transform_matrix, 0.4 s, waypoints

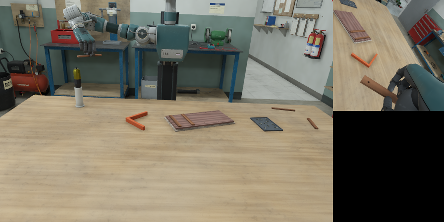R 441 -399 279, 1 1 -100, 72 70 1, 3, tips 18 35 106, 18 60 108, 7 45 63, -10 43 56, -22 42 51. Base. Camera 1689 -33 527, -92 2 -38, 0 100 4
matrix: -0.698 0.716 0.011 0.441 0.716 0.698 0.008 -0.399 -0.002 0.014 -1.000 0.279; gripper: 0.003; thumb: 0.018 0.035 0.106; index: 0.018 0.060 0.108; middle: 0.007 0.045 0.063; ring: -0.010 0.043 0.056; little: -0.022 0.042 0.051
base: 0.000 0.000 0.000

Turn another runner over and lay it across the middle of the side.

matrix: -0.698 0.716 0.012 0.441 0.716 0.698 0.010 -0.399 -0.001 0.015 -1.000 0.280; gripper: 0.000; thumb: 0.018 0.040 0.104; index: 0.019 0.056 0.105; middle: 0.007 0.045 0.062; ring: -0.010 0.043 0.055; little: -0.021 0.041 0.052
base: -0.001 0.086 -0.002
